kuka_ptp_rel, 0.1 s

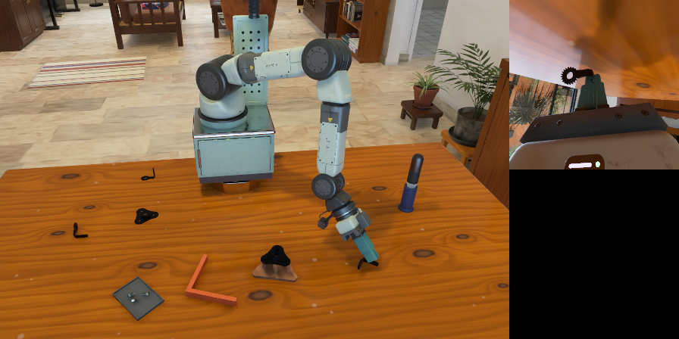R joints -51 66 -15 107 -6 -39 -1, 464 336 37, 58 44 -69, -76 59 -26, 2. Camera 1198 -44 817, -83 8 -55, 10 99 -1

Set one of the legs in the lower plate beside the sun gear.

PTP_REL {A1 0.14, A2 -3.12, A3 -0.24, A4 1.15, A5 -1.91, A6 6.39, A7 -0.40}
GRIP(0.0)
